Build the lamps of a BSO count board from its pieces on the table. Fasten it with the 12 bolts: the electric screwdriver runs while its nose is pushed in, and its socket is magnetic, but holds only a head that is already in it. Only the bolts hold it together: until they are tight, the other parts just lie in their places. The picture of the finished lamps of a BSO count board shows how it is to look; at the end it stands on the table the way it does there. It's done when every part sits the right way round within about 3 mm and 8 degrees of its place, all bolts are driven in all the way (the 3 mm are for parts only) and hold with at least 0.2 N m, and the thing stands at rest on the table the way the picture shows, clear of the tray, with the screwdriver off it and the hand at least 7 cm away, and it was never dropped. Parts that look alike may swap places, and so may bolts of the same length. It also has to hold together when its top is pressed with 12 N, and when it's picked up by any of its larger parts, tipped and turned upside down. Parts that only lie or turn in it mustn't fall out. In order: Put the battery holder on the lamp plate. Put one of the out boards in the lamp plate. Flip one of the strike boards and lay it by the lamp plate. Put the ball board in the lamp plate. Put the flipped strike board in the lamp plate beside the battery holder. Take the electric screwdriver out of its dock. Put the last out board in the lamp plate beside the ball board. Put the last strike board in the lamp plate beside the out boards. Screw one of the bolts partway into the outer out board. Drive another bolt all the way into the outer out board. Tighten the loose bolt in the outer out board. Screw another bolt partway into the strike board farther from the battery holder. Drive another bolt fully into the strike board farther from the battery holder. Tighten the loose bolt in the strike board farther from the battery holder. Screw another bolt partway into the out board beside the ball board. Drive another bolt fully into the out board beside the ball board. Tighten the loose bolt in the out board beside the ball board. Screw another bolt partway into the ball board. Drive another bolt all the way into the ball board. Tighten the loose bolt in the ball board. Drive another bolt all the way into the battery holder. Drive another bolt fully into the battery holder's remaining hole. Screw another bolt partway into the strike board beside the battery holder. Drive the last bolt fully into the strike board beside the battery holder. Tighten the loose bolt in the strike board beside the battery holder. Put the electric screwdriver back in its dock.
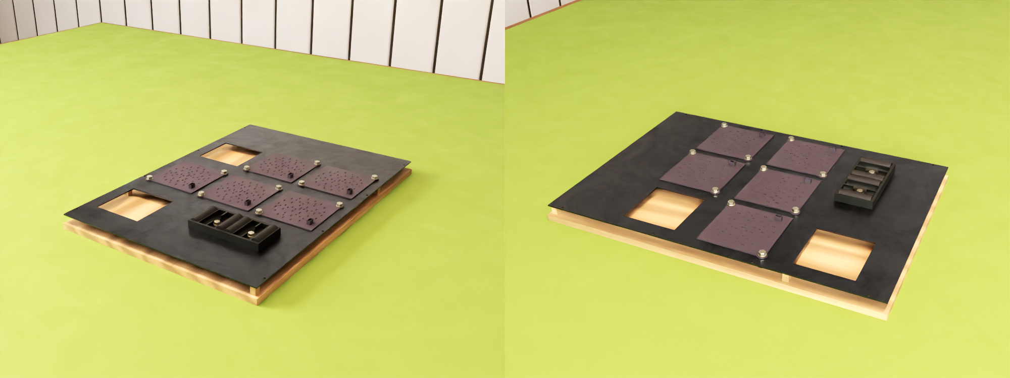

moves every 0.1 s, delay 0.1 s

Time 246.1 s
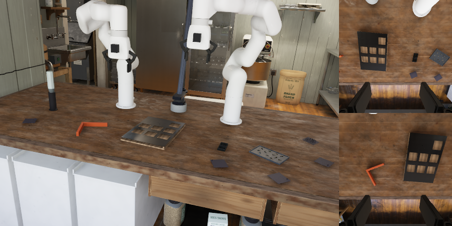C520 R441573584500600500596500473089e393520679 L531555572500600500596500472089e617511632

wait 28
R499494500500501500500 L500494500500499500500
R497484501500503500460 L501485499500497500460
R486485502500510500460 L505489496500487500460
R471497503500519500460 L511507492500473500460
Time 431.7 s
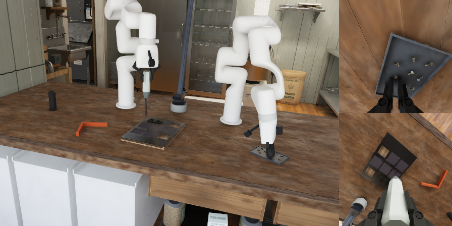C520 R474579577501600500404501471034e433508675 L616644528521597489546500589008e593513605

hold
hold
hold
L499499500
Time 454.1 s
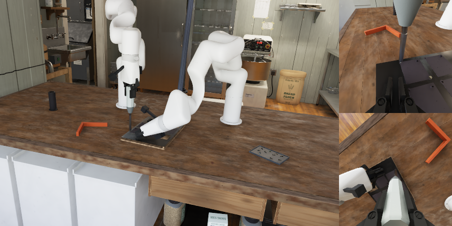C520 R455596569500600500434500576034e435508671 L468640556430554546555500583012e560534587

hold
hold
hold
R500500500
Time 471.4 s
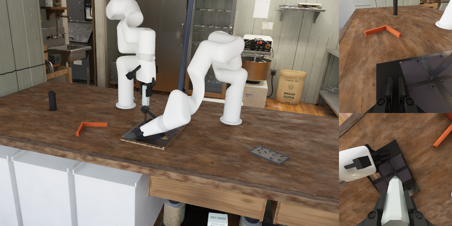C520 R473596577500600500435500576034e436508673 L468640556430554546555501583012e560534587

R500502500
hold
R500500499
hold
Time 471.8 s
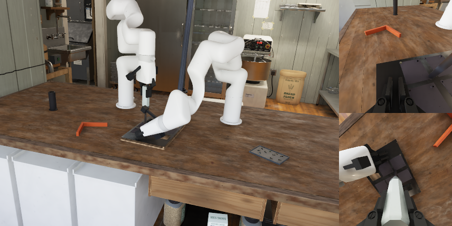C520 R473597577500600500435500576034e436508673 L468640556430554546555501583012e560534587

R501500500
hold
R500500501
hold
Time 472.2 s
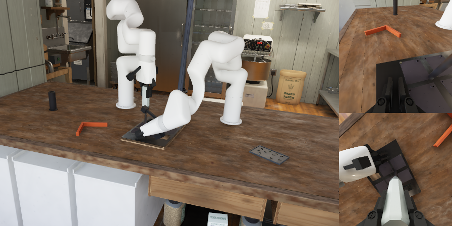C520 R474597577500600500435500576034e436508673 L468640556430554546555501583012e560534587

hold
R500501500
hold
R500502500
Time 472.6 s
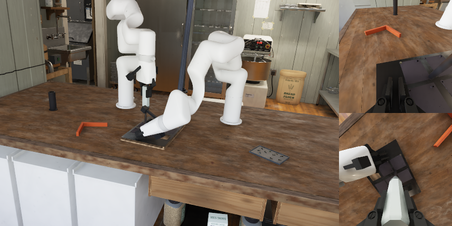C520 R473597577500600500435500576034e436508673 L468640556430554546555501583012e560534587

R500503500
R500504500
R500506500
R500507501
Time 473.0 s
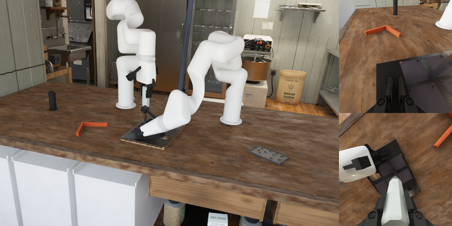C520 R474598577500600500435500576034e436508672 L468640556430554546555501583012e560534587

R500507501
hold
hold
hold
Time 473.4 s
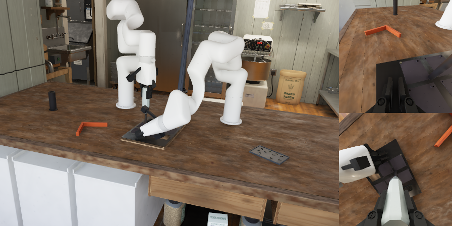C520 R474599577500600500435500576034e436508672 L468640556430554546555501583012e560534587

hold
hold
hold
R499505500
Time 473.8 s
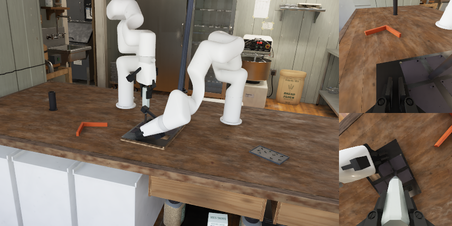C520 R474599577500600500435500576034e436508672 L468640556430554546555501583012e560534587

hold
R499505500
hold
R500505501
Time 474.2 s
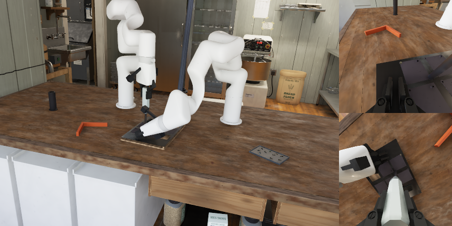C520 R474599576500600500434500576034e436508672 L468640556430554546555501583012e560534587

hold
hold
hold
hold
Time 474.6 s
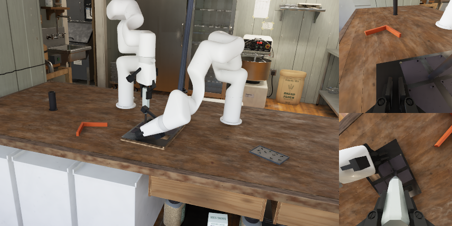C520 R474599577500600500435500576034e436508672 L468640556430554546555501583012e560534587

hold
hold
hold
hold
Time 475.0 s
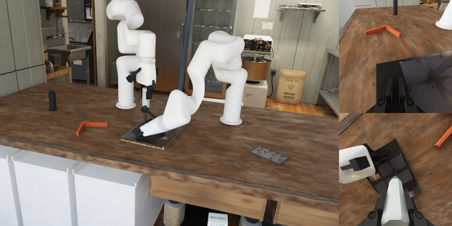C520 R474599577500600500434500575034e436508672 L468640556430554546555501583012e560534587

hold
hold
hold
hold
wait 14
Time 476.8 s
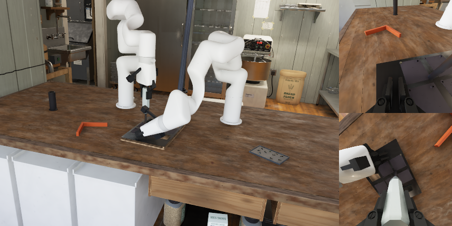C520 R474599577500600500434500576034e436508672 L468640556430554546555501583012e560534587

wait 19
R499503501
R499501501
R499499501
R500499500
R500498500
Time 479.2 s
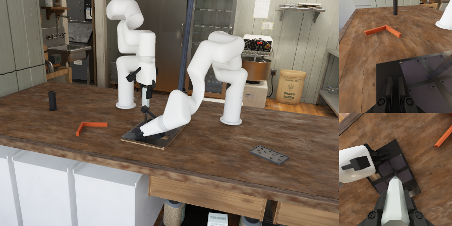C520 R474598577501600500435501576034e436508673 L468640556430554546555501583012e560534587

R500496500
R499494500
R500490499 L501504500
R500484499 L506497498
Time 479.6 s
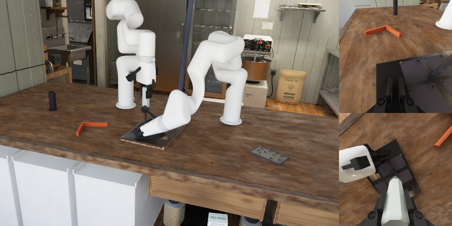C520 R473597577501600500435501576034e436508673 L468640556430554546555501583012e560534587

R501480500 L512489495500500499497
R501474499 L518479491
R500472500 L523475493500502500500
R500473500 L533474493500504499500
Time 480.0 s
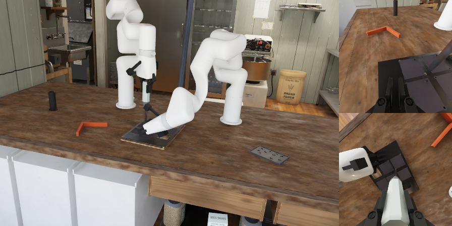C520 R474588577500600500435500576034e435508675 L474634554430555546555500583009e564529589

R500476499e495500501 L540472492499506499500
R500482500 L545471493499507498500
R500489500 L547474495499507498500
R501495500 L549477495498508497500
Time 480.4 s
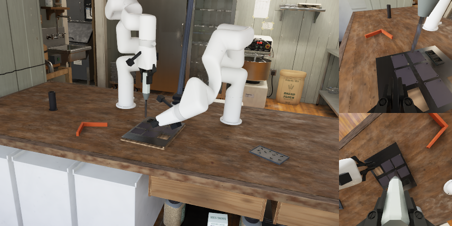C520 R473580577500600500435501576034e433508676 L491622551435557551562500579008e573521594

L551480494498508497500
L552485493497508496500
L554490492496508495500
L553494493496509495500
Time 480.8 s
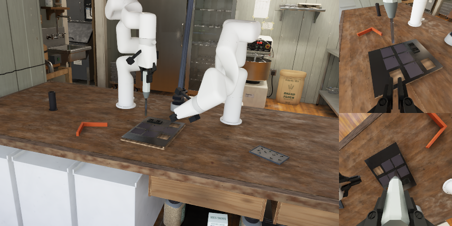C520 R474579577500600500435500576034e433508675 L513615548443563554570501572008e580517599

L555497493495509494500
L556500493493509493500
L556500492492509493500
L554501493492508493500
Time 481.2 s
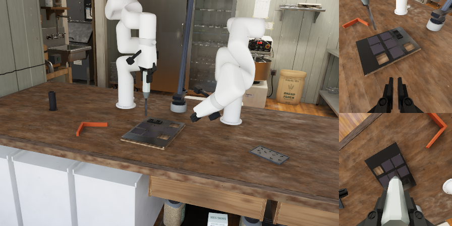C520 R474579577500600500435500576034e433508675 L537614545456572554578501563008e585515602

L556500492490508492500
L554501492489508492500
L555502492488508492500
L555504492487508491500
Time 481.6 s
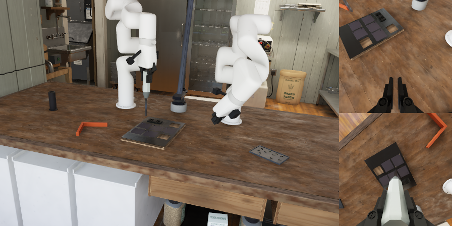C520 R474579577500600500435500576034e433508675 L560614542470583547585501553008e589512608

L555506491486508491500
L552511491486508491500
L551515491485508492500
L548518492484508492500
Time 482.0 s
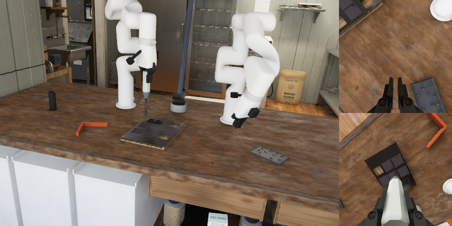C520 R474579577500600500435500576034e433508675 L583618538485594531590500543008e593510615

L548521493483507492500
L546523492483506493500
L543526493483506494500
L536526494485505495500
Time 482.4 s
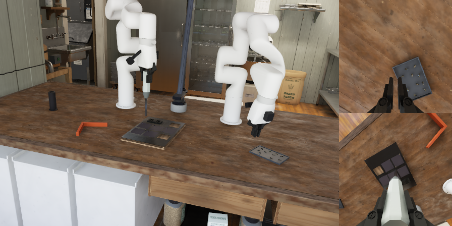C520 R474579577500600500435500576034e433508675 L604627535496600509594501534008e596509618

L527524496489504496500
L517522497492503496500
L512521499e506503487
L505516499497501499500
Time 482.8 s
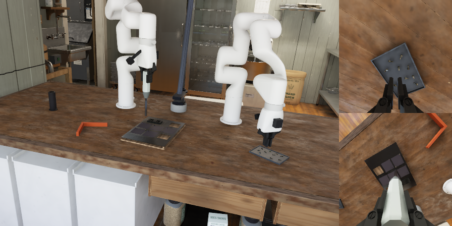C520 R474579577500600500435500576034e433508675 L614637534502600495596500528008e597510613

L502510499
L499506500
hold
hold
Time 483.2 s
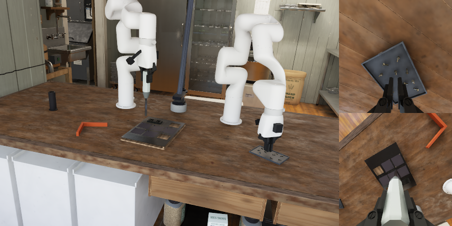C520 R474579577500600500435500576034e433508675 L615641533502600493596500528008e598511611

hold
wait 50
L500502500
L500504500
L500506500
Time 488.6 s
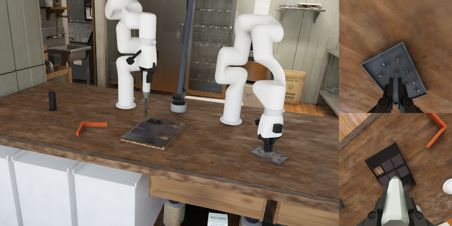C520 R474579577500600500435500576034e433508675 L615642534502600493596500528008e598511611

L500505499
L500504499
L500503500
L500503501
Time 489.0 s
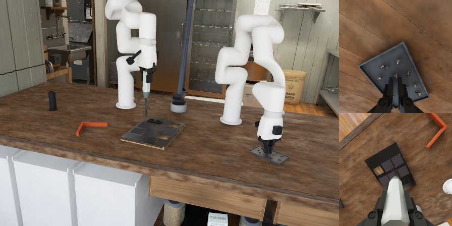C520 R474579577500600500435500576034e433508675 L615644533502600493596500528008e598512609

L500502500
L500502500
L500502500
L500502500
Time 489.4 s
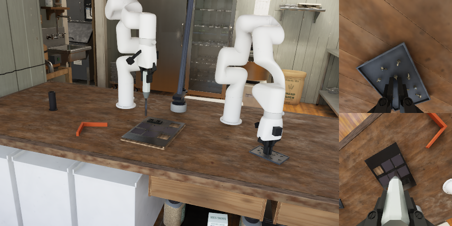C520 R474579577500600500435500576034e433508675 L615645533502600493596500528008e598512608

L500500500
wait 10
L500501500500500500495
hold
hold
L500501500500500500495
hold
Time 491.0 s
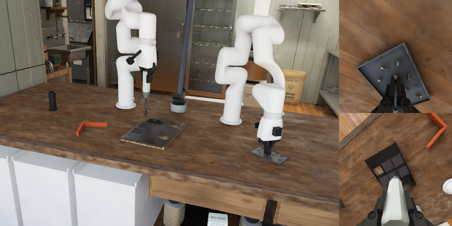C520 R474579577500600500435500576034e433508675 L615645533502600493596500528002e598512608

hold
hold
hold
hold
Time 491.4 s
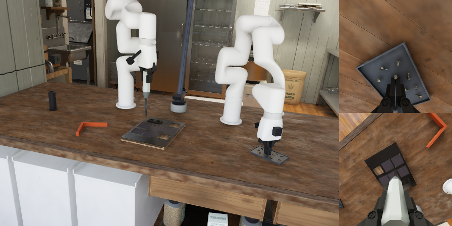C520 R474579577500600500435500576034e433508675 L615645533502600493596500528001e598512608

hold
hold
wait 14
R507499501 L499495501
R517499503 L497486501501499500500
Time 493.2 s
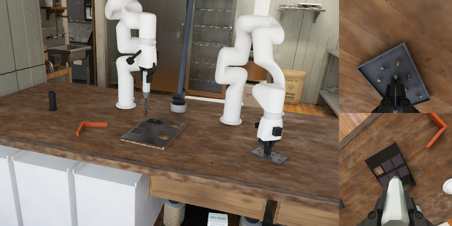C520 R474579577501600500435500576034e434508675 L615644534502600494596500528001e598512609

R524499504 L492476501502498501500
R523498504 L485470504505497502500
R518499503 L476467508508496503500
R513499502 L467466510510495504500
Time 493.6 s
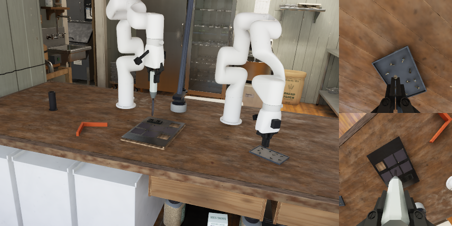C520 R484579578500600500435500576034e436508673 L608633536500600500595500532001e596509619

R506499501 L462467512512494504500
L458470513513493505500
L455474513514492506500
R500499500 L453478514515492507500
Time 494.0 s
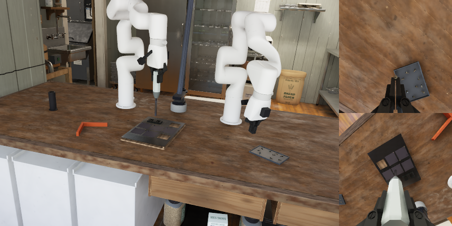C520 R486579579500600500434500576034e436508673 L591620541492598516591500542001e594508625

L451483515515492508500
L451490516515491509500
L450495516514491509500
L450498516514491509500
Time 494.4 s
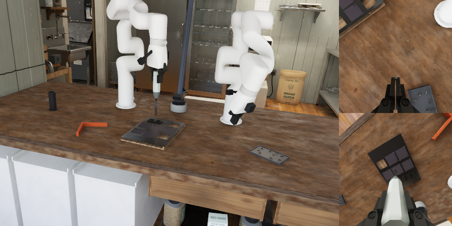C520 R486579579500600500435500576034e436508673 L570615548478591534584500554001e593508621

L450499515514491510500
L449500515513491511500
L450500515512491511500
L448500516512491511500
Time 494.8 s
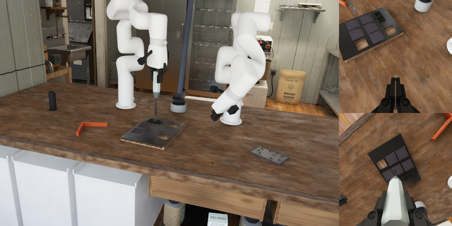C520 R486579579500600500435500576034e436508673 L548614555461579547577500564001e591510615

L450502515512491512500
L450503516512491512500
L451507515511491512500
L451512515510491512500
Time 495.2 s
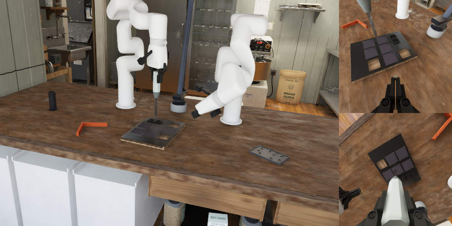C520 R486579579500600500435500576034e436508673 L527615561443563553568500573001e588512609

L452518515510491513500e495510475
L454522513509491513500
L456526512508491512500
L459527512507491511500
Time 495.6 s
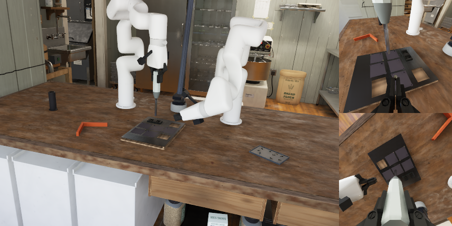C520 R486579579500600500435500576034e436508673 L507624567427544553559500581001e585517597

L463525512506492509500
L469519511504494506500
L474512510502496504500
L479508509501497503500
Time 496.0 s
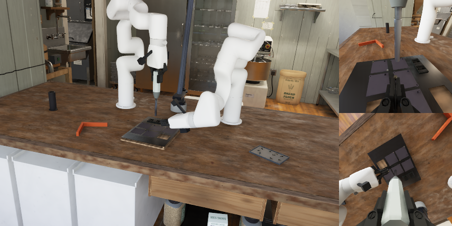C520 R486579579500600500435500576034e436508673 L494633572419532549552500585001e581524587

L483504509501499502500
L489502505
L494500503
hold
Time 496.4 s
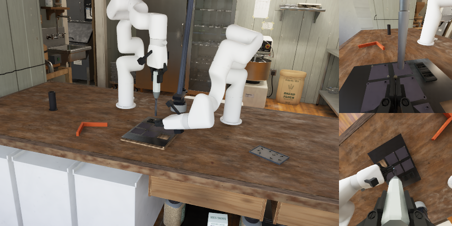C520 R486579579500600500435500576034e436508673 L488634575418530549551500586001e579526586

hold
hold
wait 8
R500501498
R499505495
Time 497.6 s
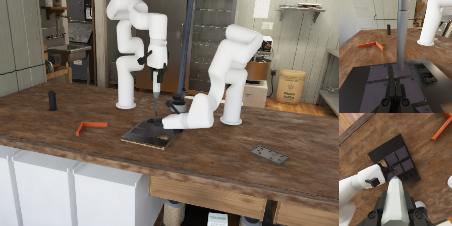C520 R486579579500600500434500576034e436508673 L488634575418530549551500586001e579526586

R499507495
R499506497
R500503498
R500502499
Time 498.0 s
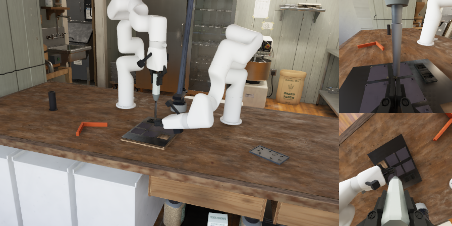C520 R485582577500600500435500576034e437508672 L488634575418530549551500586001e579526586

hold
R500500500
hold
hold
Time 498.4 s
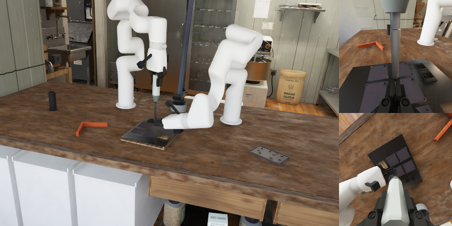C520 R485583577500600500435500576034e437508671 L488634575418530549551500586001e579526586

R501500500
hold
R500499501
R499499501
R498500501
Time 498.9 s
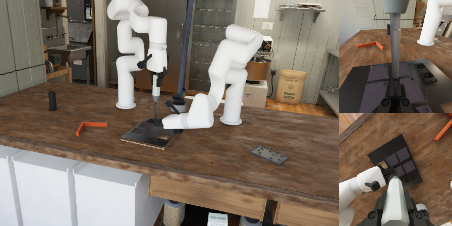C520 R485583577500600500434501576034e437508672 L488634575418531549551500586001e579526586

R498500499
hold
R500500498
hold
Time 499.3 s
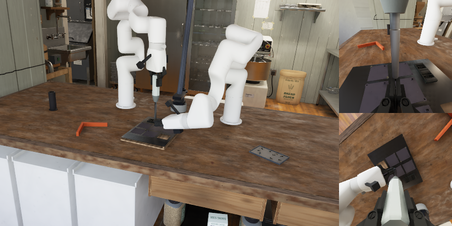C520 R485583576501600500435500576034e437508671 L488634575418531549551500586001e579526586

R501500500
R501500501 L500499500
R501500501
hold
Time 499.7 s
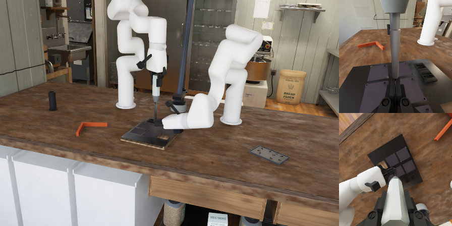C520 R485583576500600500435500576034e437508671 L488634575418531549551500586001e579526586

hold
hold
R499500500
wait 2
R500500500
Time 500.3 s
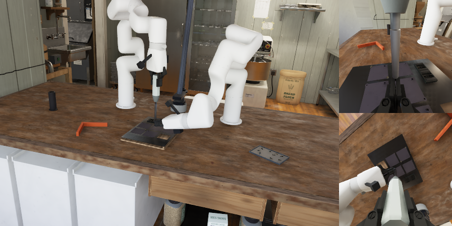C520 R485583577501600500435500576034e437508671 L488634575418531549551500586001e579526586

hold
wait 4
R500500500500498500500
R500499500500495500500
R500499500500490500500
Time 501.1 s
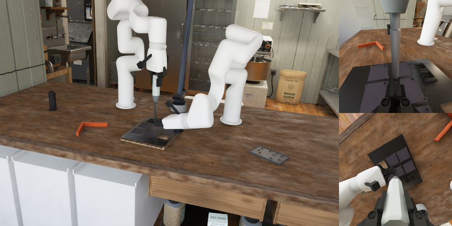C520 R485583577500600500432500573034e437508671 L488634575418531549551500586001e579526586

R500499500500485500500
R501499499500482500500
R501500499500481500500
R501500500500481500500
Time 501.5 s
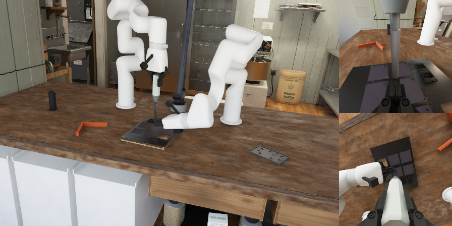C520 R485583576500600500418500557034e437508671 L488634575418531549551500586001e579526586

R500499500499481500500
R500499500499481500500
R500499499500481500500
R500499499500481500500
